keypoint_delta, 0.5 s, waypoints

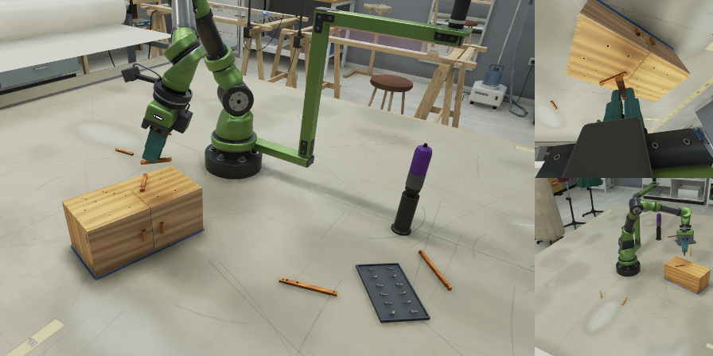R -205 381 720, -35 94 5, -13 0 -99, 8. Camera 1348, 3 51 86, 100 -6 0

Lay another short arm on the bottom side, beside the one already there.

R446556479452475510450475520
